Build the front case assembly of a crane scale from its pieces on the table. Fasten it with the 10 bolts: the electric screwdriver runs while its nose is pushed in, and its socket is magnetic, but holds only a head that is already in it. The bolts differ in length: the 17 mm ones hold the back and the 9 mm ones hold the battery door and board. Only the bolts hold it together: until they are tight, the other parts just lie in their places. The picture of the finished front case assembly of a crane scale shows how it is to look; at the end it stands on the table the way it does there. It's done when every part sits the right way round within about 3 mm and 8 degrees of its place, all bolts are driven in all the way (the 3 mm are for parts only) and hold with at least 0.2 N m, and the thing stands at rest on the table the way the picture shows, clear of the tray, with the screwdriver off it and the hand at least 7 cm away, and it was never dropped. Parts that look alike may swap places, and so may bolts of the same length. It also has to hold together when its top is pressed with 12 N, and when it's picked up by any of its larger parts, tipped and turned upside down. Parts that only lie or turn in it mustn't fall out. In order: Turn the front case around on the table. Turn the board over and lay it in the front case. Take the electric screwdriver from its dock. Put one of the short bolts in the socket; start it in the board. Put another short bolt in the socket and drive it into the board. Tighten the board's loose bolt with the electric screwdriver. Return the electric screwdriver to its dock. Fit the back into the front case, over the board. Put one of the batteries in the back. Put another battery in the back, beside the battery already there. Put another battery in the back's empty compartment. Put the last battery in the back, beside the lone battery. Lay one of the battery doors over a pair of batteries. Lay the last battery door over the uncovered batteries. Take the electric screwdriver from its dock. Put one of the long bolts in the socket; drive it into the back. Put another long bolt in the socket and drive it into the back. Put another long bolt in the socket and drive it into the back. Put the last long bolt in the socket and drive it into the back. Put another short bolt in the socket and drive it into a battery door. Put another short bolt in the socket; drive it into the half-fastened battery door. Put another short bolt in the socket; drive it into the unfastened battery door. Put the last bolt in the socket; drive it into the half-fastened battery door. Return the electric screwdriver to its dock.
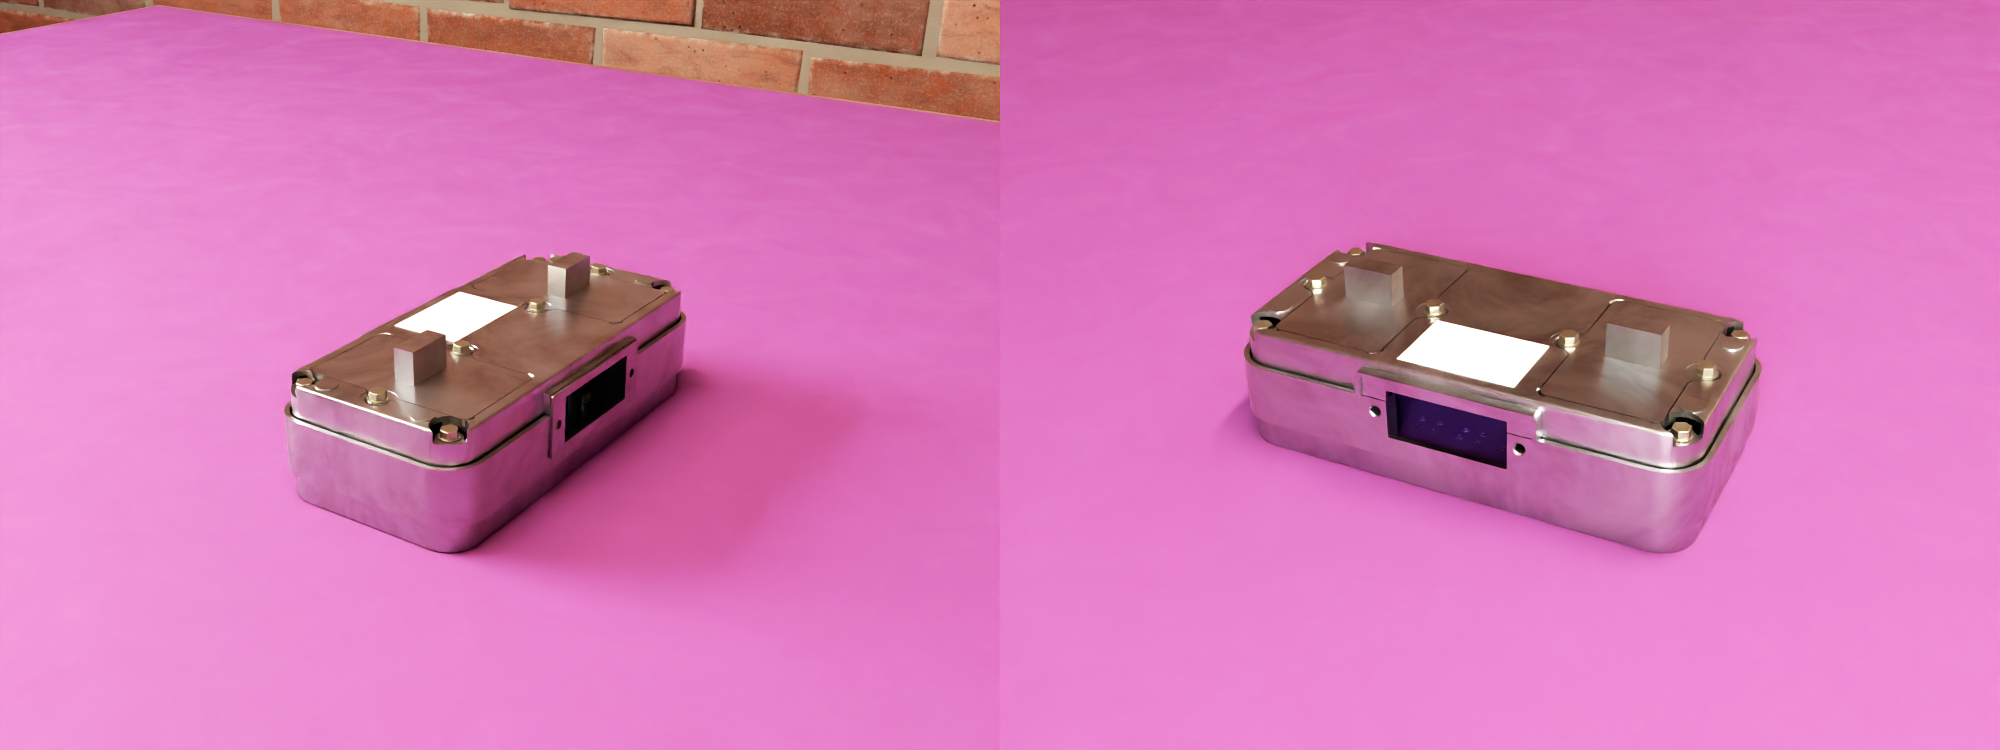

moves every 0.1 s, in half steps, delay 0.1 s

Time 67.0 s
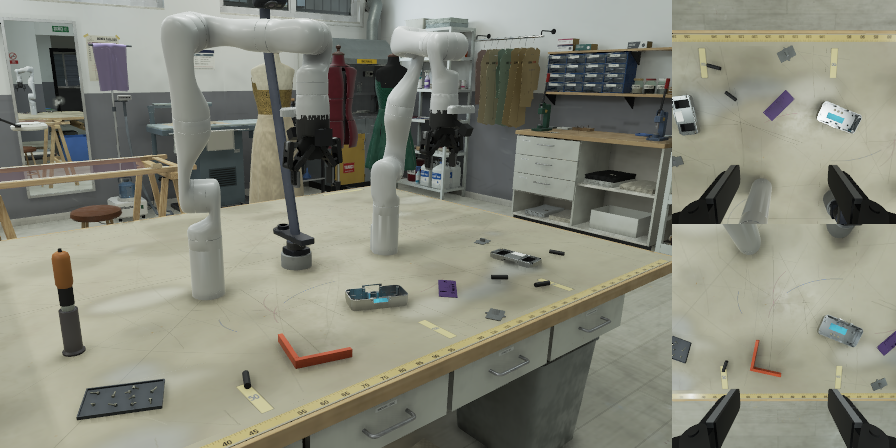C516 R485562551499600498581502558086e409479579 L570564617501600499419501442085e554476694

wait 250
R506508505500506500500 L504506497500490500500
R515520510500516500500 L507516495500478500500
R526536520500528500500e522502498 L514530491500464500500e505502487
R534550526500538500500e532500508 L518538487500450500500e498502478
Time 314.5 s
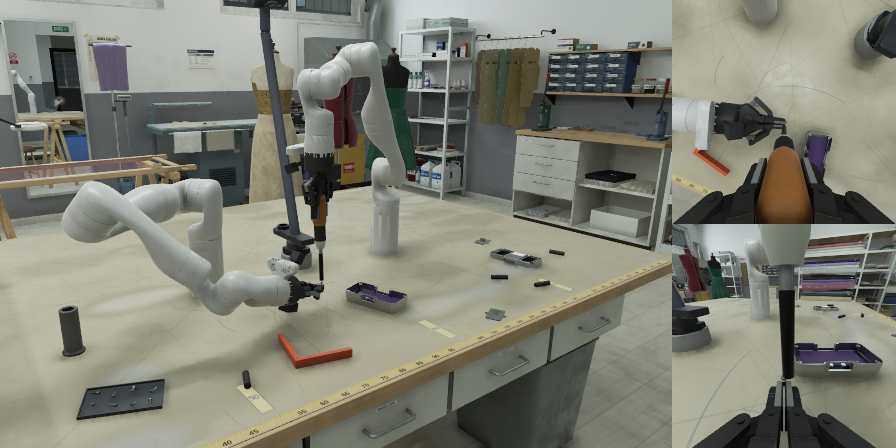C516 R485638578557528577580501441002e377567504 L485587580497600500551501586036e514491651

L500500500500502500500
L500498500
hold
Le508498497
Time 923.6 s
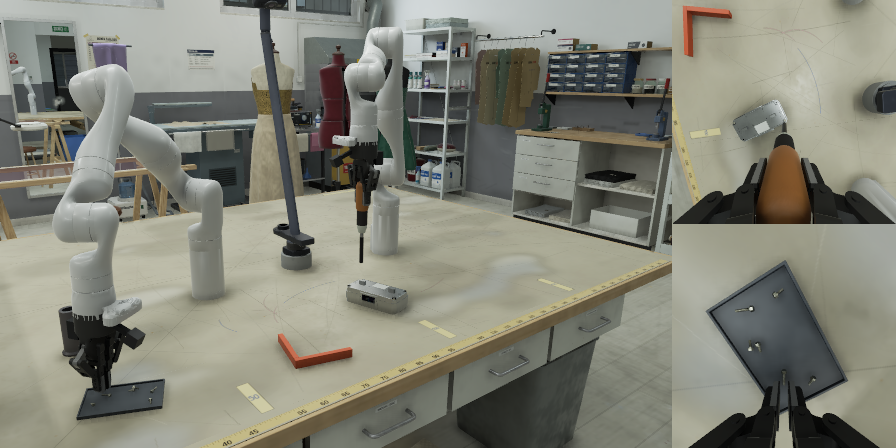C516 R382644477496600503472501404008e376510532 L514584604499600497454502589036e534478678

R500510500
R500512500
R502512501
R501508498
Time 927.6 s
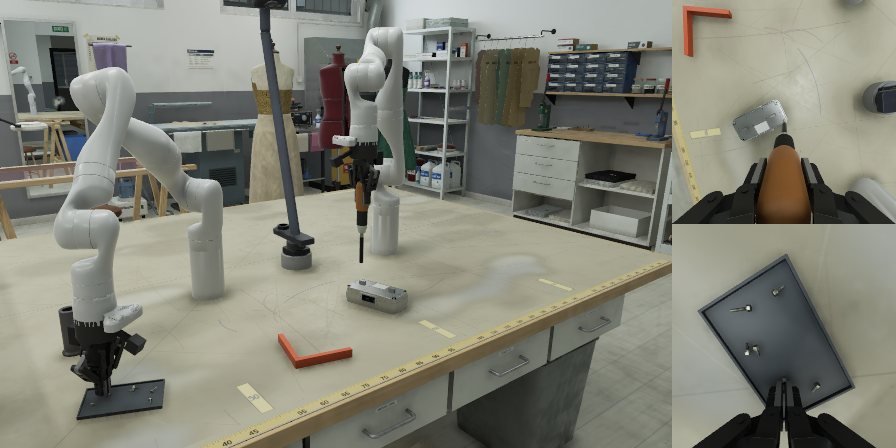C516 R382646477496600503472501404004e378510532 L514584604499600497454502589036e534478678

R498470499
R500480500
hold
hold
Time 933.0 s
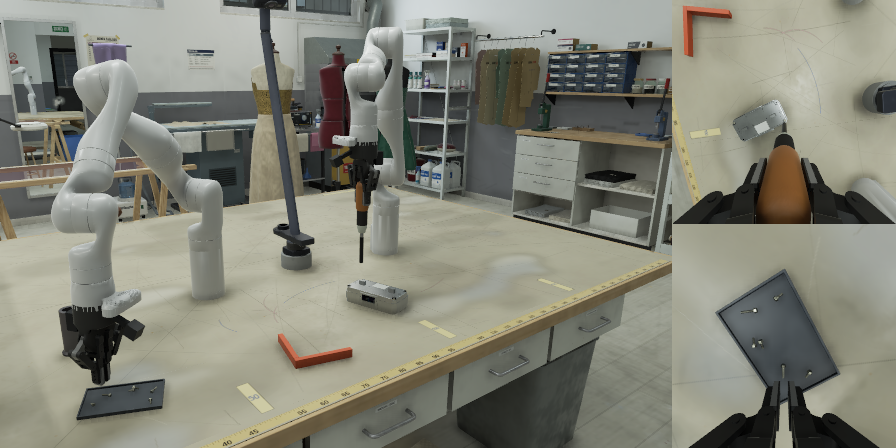C516 R382640477496600502472501404008e378507534 L514584604499600497454502589036e534478678

R501520503502500501500
R501520503
R500514500
hold
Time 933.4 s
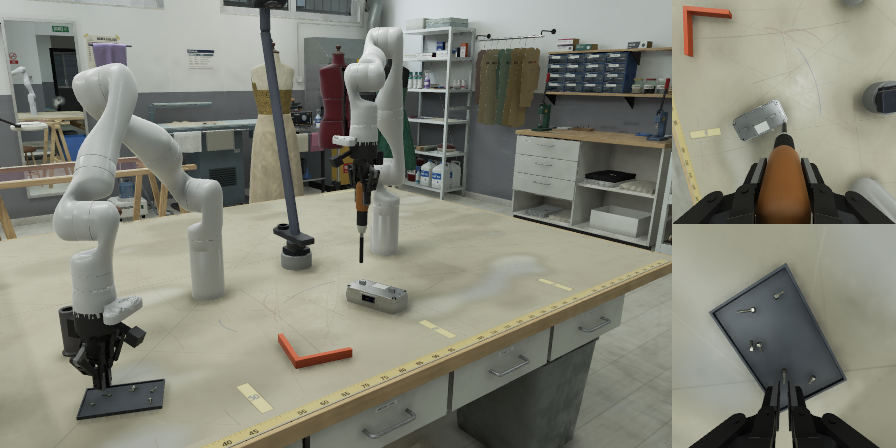C516 R382644477496600503472502404008e378509532 L514584604499600497454502589036e534478678

hold
hold
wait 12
R500502500
R500506500
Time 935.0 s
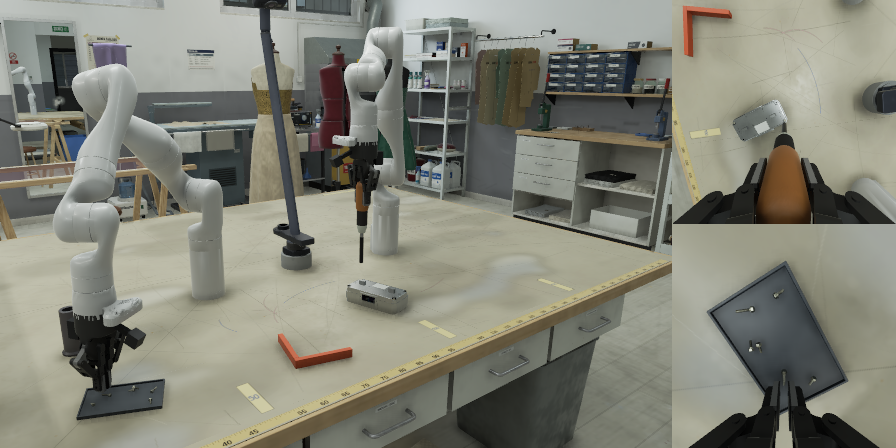C516 R382644477496600503472502404008e378509532 L514584604499600497454502589036e534478678

R500510500
R502512501
R502510501
R500510500
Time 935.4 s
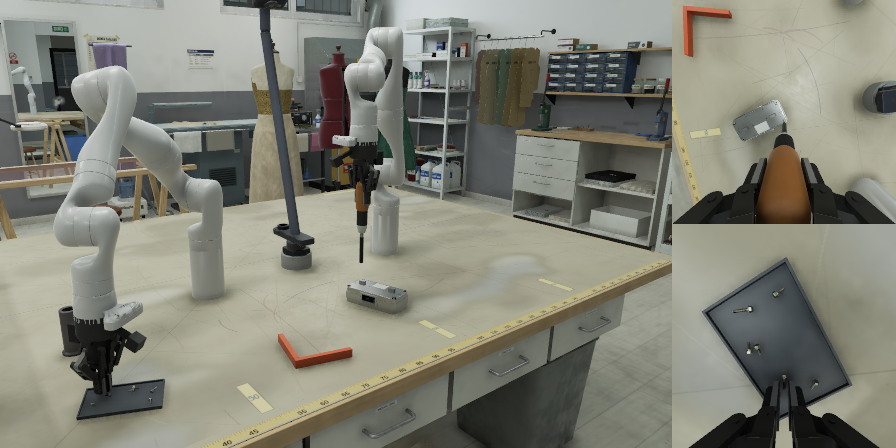C516 R382646477496600503472502404008e378511531 L514584604499600497454502589036e534478678

R498508499
R500508500
hold
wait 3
Re511500497
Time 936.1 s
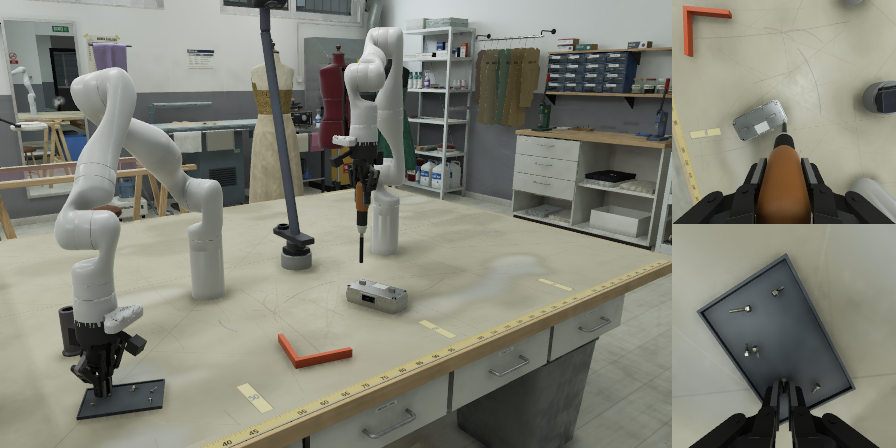C516 R382647477496600503472502404008e378511530 L514584604499600497454502589036e534478678

hold
hold
hold
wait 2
R500502500500500500495
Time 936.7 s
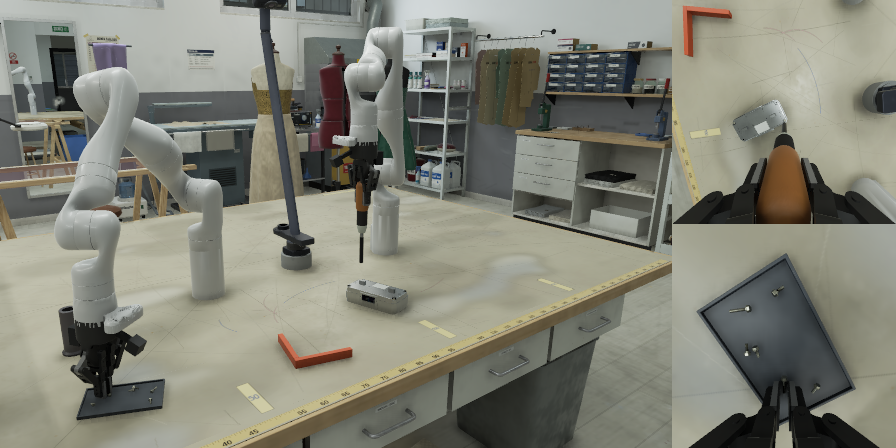C516 R382647477496600503472502404008e379511530 L514584604499600497454502589036e534478678

hold
hold
hold
hold
hold
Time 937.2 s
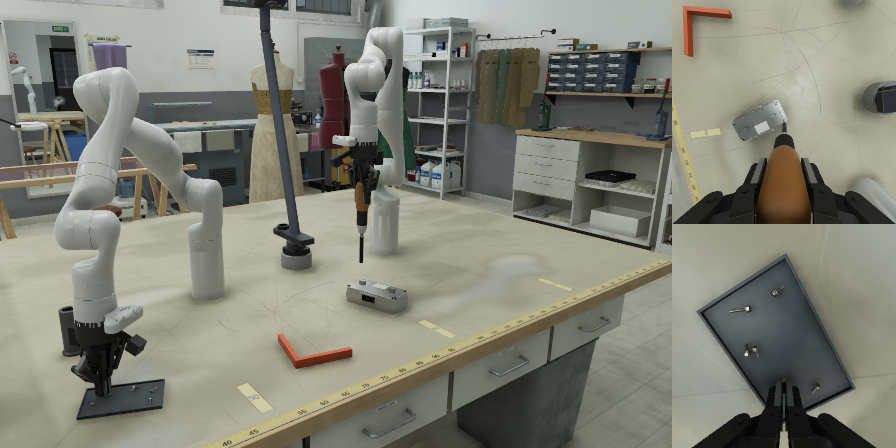C516 R382647477496600503472502404002e379511530 L514584604499600497454502589036e534478678

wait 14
R500500500
R500496500
R500488500
R500476500
R500470500
R500472500
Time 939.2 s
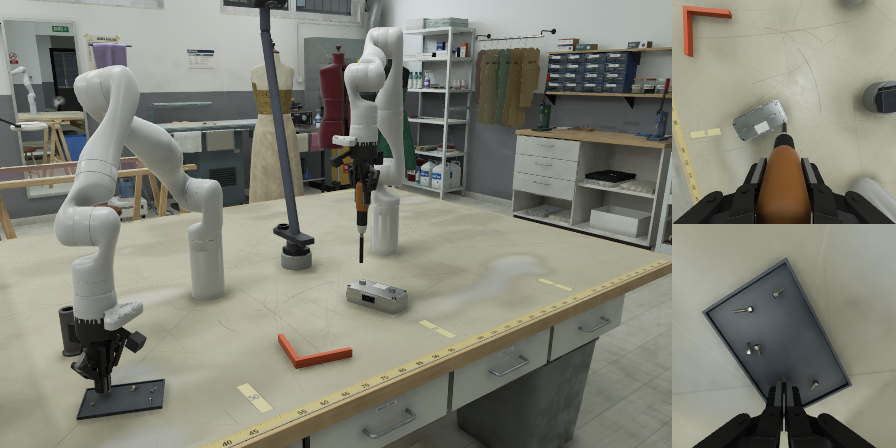C516 R382644477496600503472502404002e380508532 L514584604499600497454502589036e534478678

R500482500
R498492499
hold
R500500500
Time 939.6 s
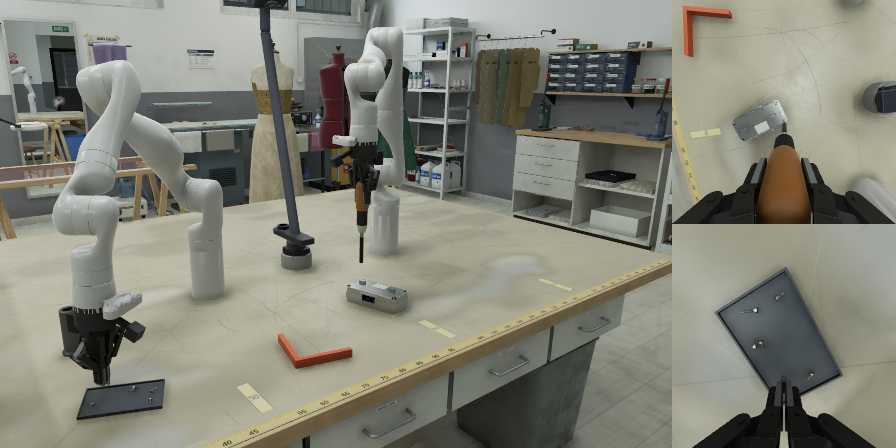C516 R382640477496600503472502404002e380507534 L514584604499600497454502589036e534478678

hold
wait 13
R500498500
R504486502499500497500
R510476507497496492500
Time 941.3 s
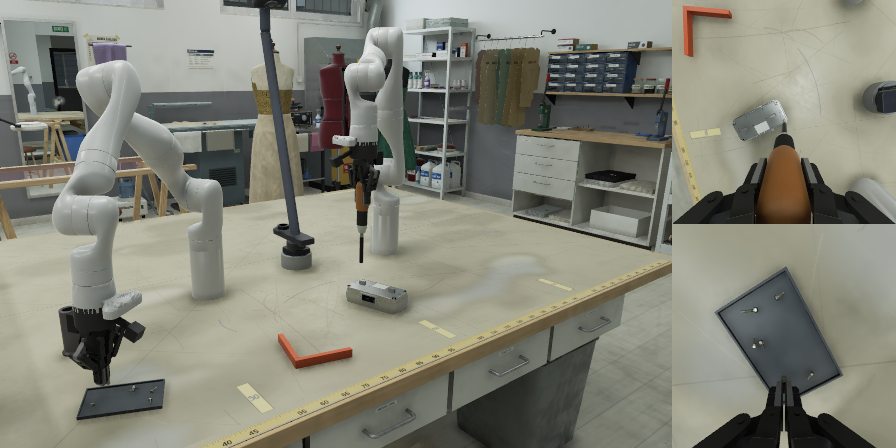C516 R382640477496600503472502404002e380507534 L514584604499600497454502589036e534478678

R531482527494490477500
R551496549492484462500
R560498558491482452500
R564496560491480448500
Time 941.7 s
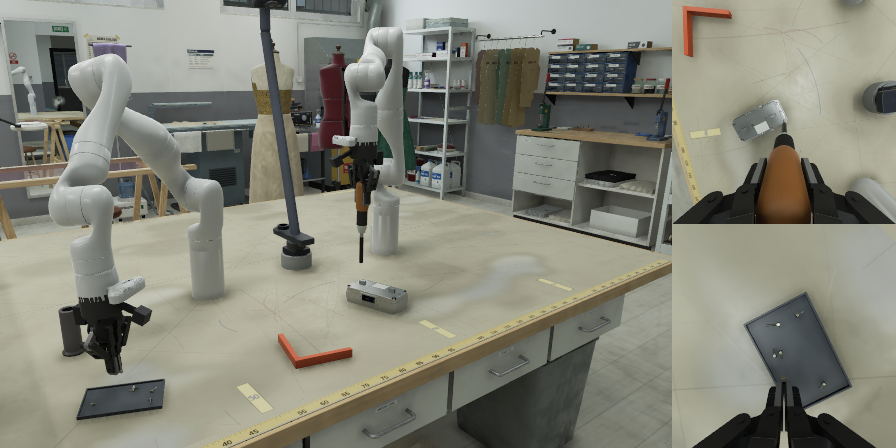C516 R389638483511599500479502402002e371504541 L514584604499600497454502589036e534478678

R568500564494478445500
R572500566496478442500
R575498568498478438500
R576498571501476437500
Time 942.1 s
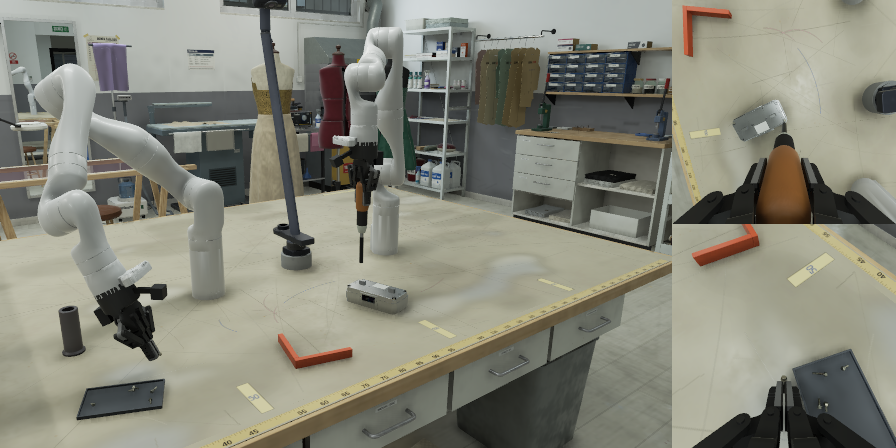C516 R405638498551586501498502400002e338518553 L514584604499600497454502589036e534478678

R577496574502474440500e395632511
R576496575504476444500
R576496575508476450500
R574498574510474455500
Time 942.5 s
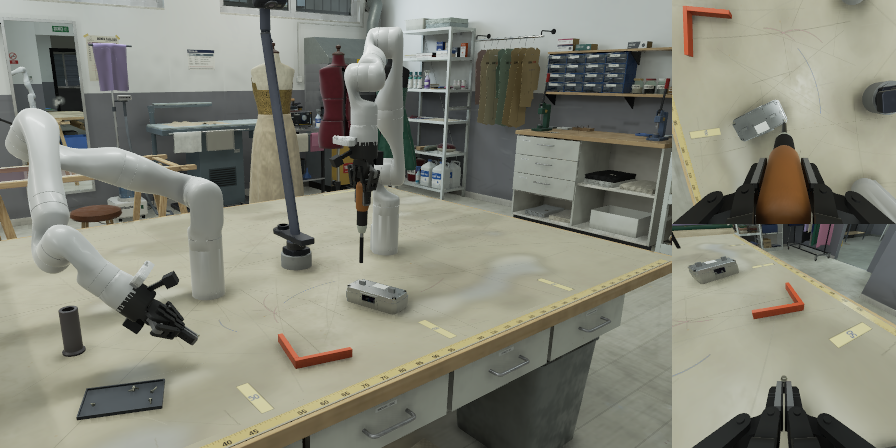C516 R421638513580558514516501401002e321545554 L514584604499600497454502589036e534478678

R572498573510474460500
R575500573510474467500
R575500573510474472500
R573498576510474476500
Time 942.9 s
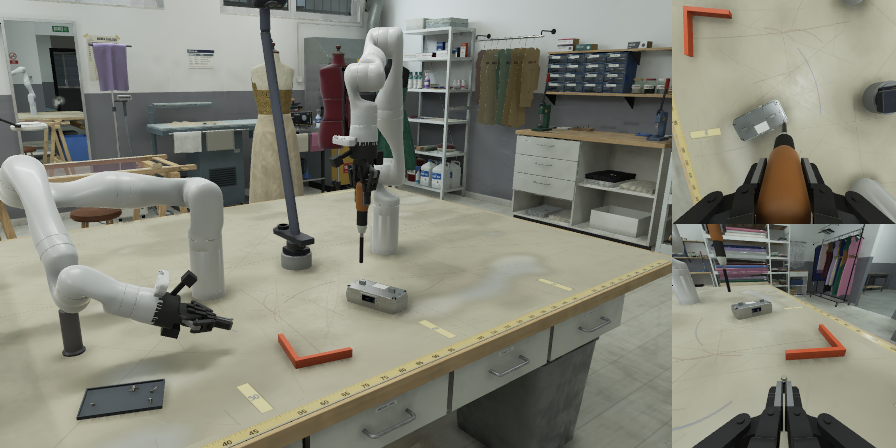C516 R438638529588533533535501406002e320568546 L514584604499600497454502589036e534478678

R570498574507476481500 L494496495
R571498575506476488500 L486496488
R571500573505476491500 L471496478
R570502574504476493500 L461496466
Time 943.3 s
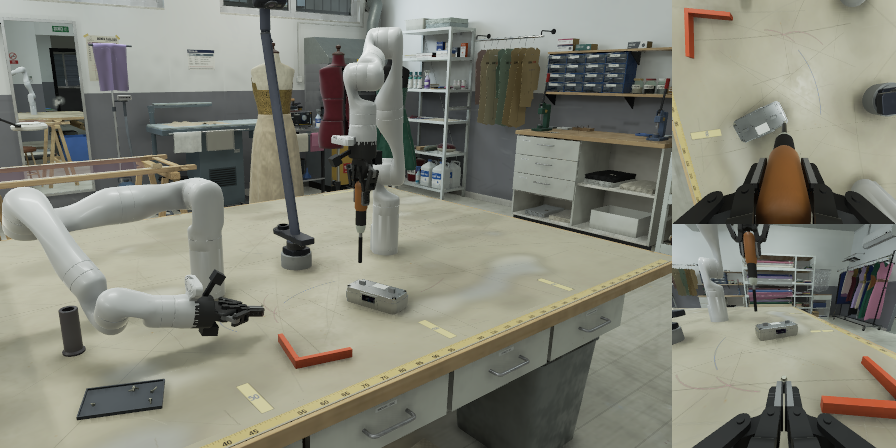C516 R453637545584519551552501415002e328580534 L512583602499600497454502589036e532479675

R570502574502476496500 L449494455
R570502574500476500500 L442494447
R569502572500476500500 L437494443500500500500
R568502569500476500500 L436496445
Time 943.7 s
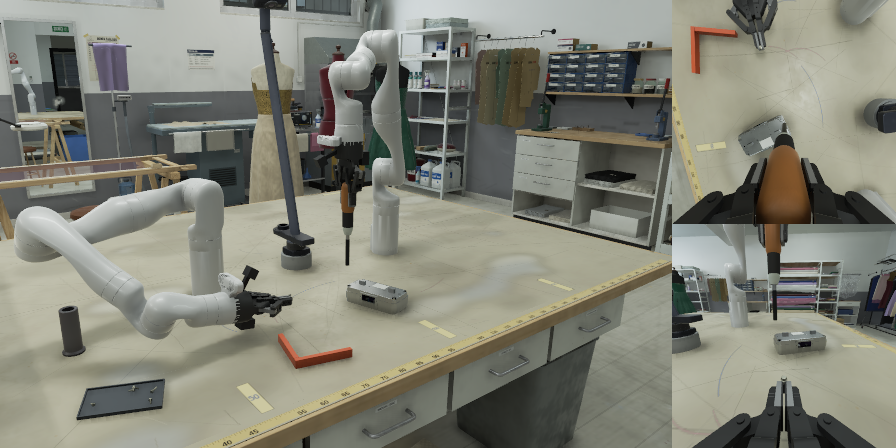C516 R469638561573517566567500426002e344586519 L501582592499600498454502589036e526483664

R565502565500478500500 L442498447500500500500
R558500562499480502500 L447502455
R545500548500484500500 L463508467
R531500532500490500500 L480514483
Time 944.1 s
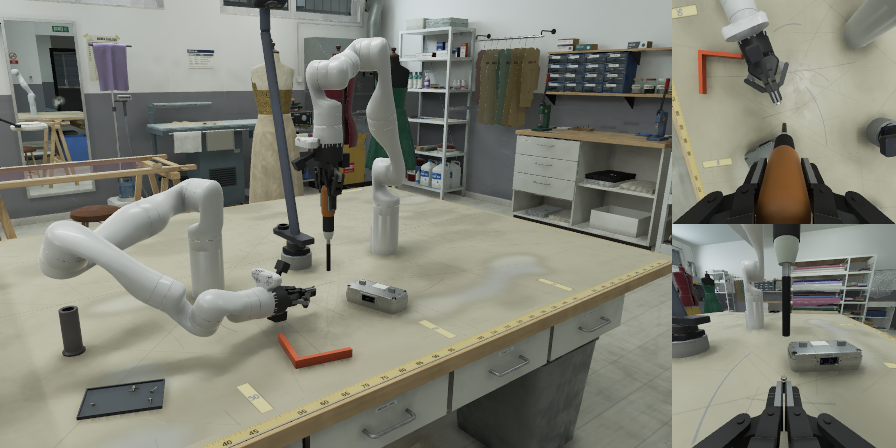C516 R481638573563516576577501437002e360589510 L490582583500600498454501589036e520488655

R519502516500496500500e532498485 L493514492
hold
hold
hold
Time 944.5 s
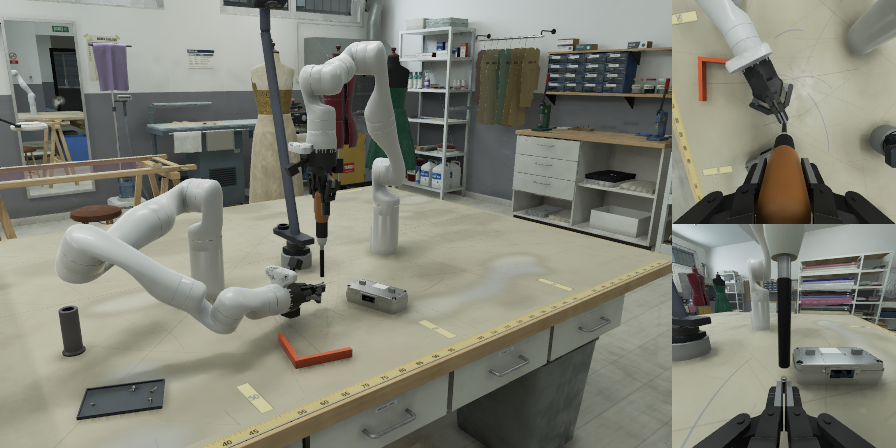C516 R486638578559516579580501441002e368589507 L487585580499600498454501589036e518490652

R500500500
hold
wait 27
L500498500500504500500
L499500502500518500500
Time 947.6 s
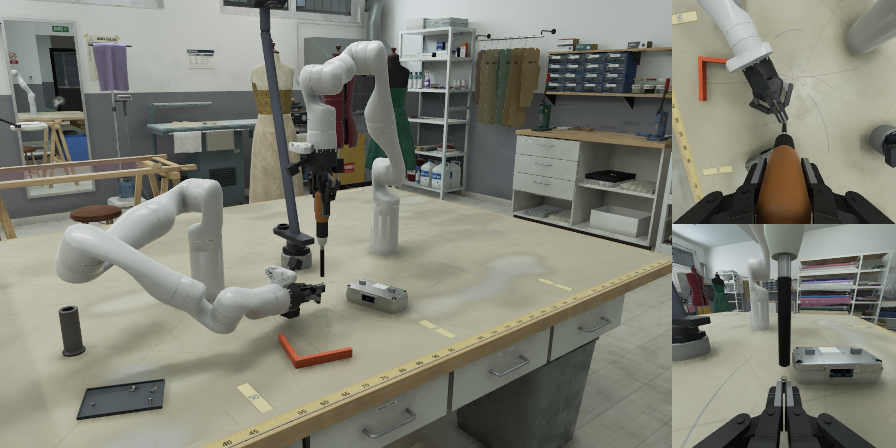C516 R486638578559516579580501440002e368589507 L487585580499600498455501589036e518490652

L501500503500530500500
L502500501500534500500
L500500500500534500500
L498500499500534500500
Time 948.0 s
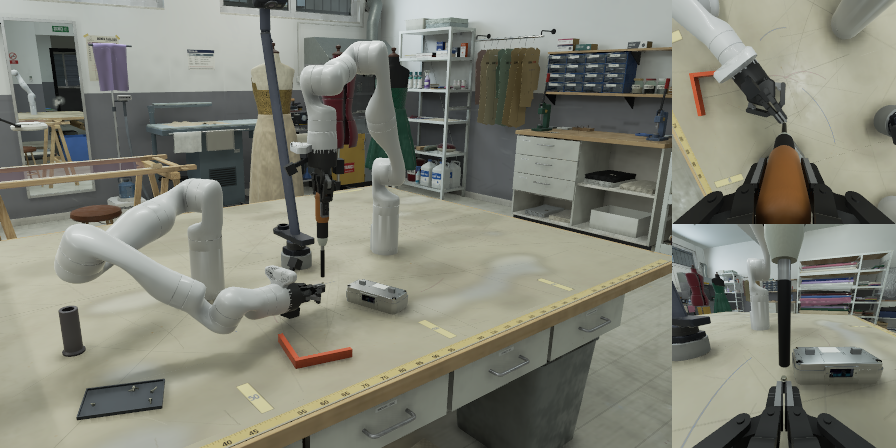C516 R486638578559516579580501440002e368589507 L487585581499600498477501597036e520489652

L500502500500534500500
L501500498500534500500
L500500500500534500500
L500500500499534502500
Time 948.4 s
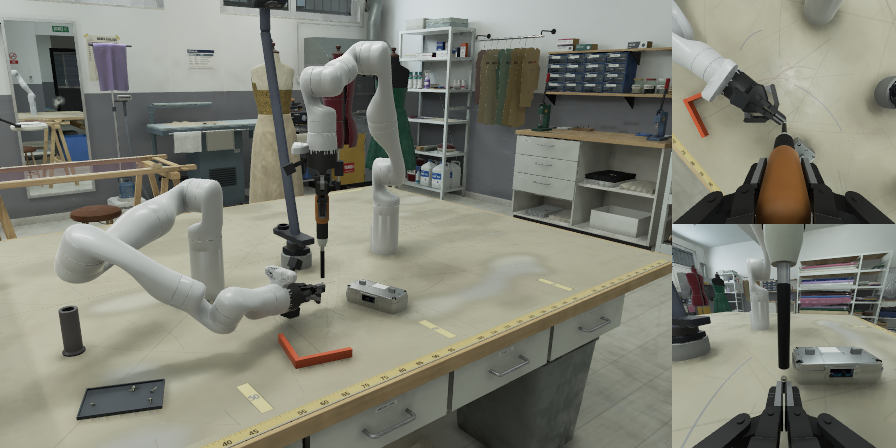C516 R486638578559516579580501440002e368589507 L487586581498600499503501600036e521490651

L500500500499534502500
L500500500500534500500
L500500500500534500500
L501502498500534500500
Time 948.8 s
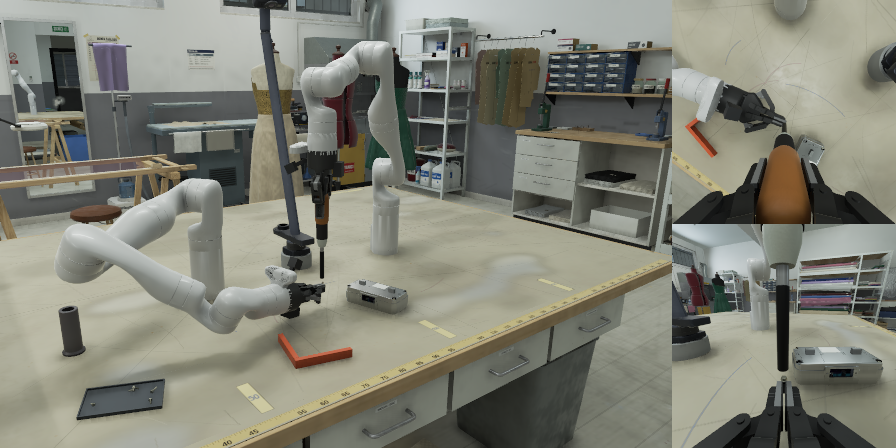C516 R486638578559516579580501440002e368589507 L487587581498600499529502596036e523490650

L500500500500536500500
L499500502500536500500
L500500500498530499500
L501498498500516500500
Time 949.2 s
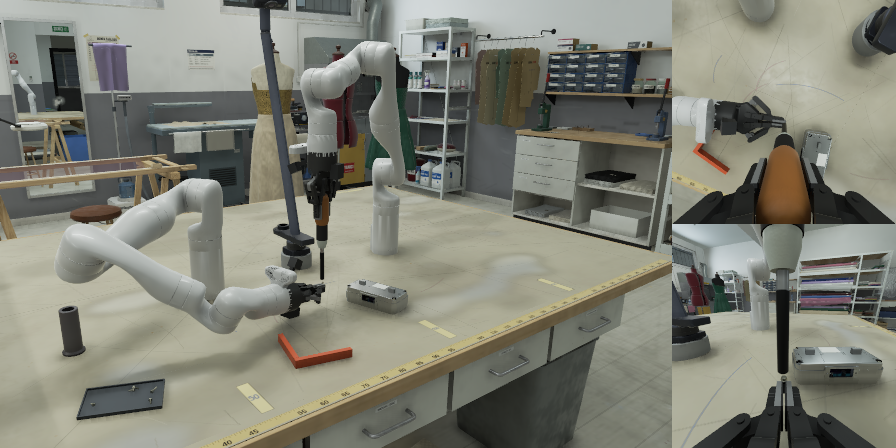C516 R486638578559516579580501440002e368589507 L487587581498600499552502585036e525490649

hold
L500498500500500500500
hold
Le492498507
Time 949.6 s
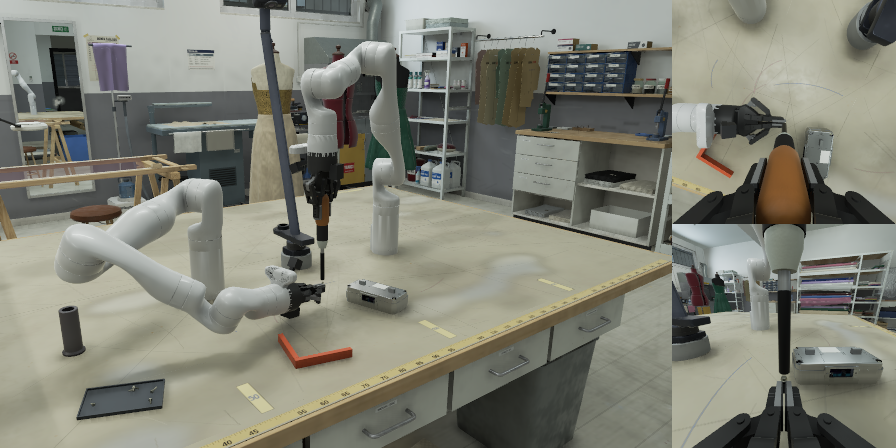C516 R486638578559516579580501440002e368589507 L487587581498600500554502584036e525490649

hold
hold
hold
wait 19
L502502501
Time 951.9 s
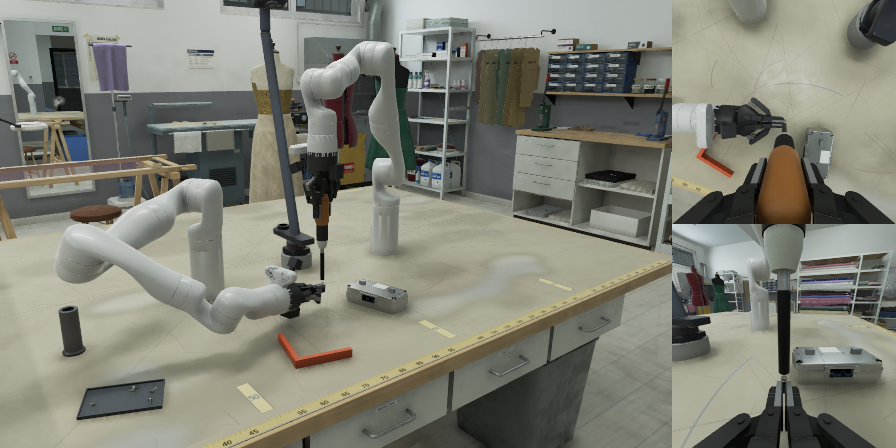C516 R486638578559516579580501440002e368589507 L487587581498600499554502584036e524490649

L504504502499500502500
L504506502
L502504501
L500504500
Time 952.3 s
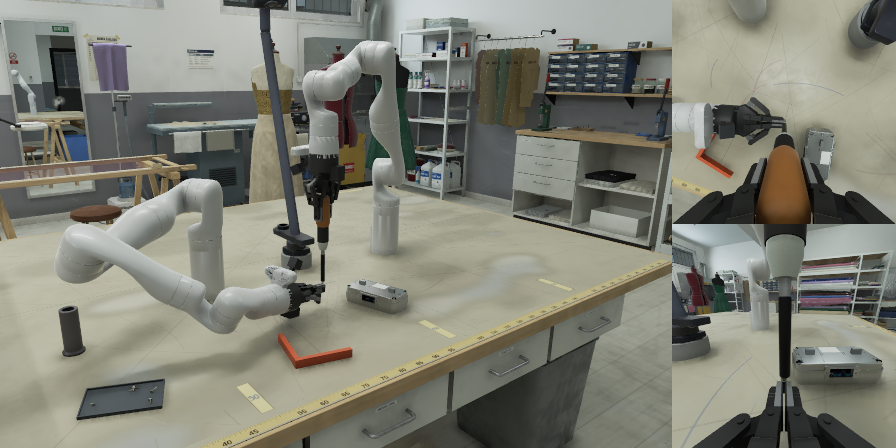C516 R486638578559516579580501440002e368589507 L487589581497600499554503584036e524490650

L500504500
hold
R500498500
hold
hold
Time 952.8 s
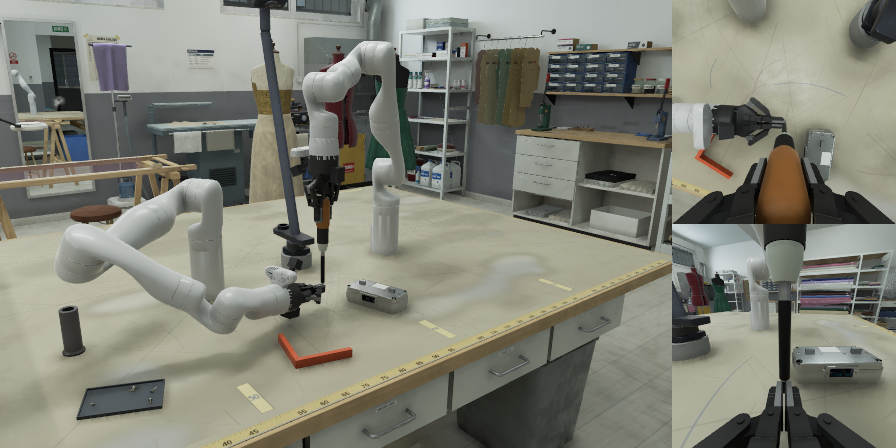C516 R486638578559517579580501440002e368589507 L487589581497600499554503584036e524490650

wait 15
L500498500
hold
L500496500
hold
L500498500
hold
L500500500
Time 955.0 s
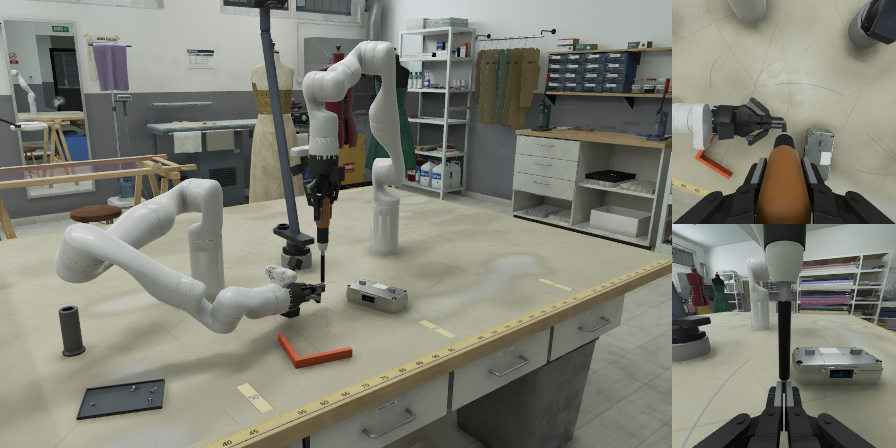C516 R486638578559516579580501440002e368589507 L487589581497600499554502584036e524490650

L500500500498496499500
L500500500498482499500
L500496500500468500500
L500496500500464500500
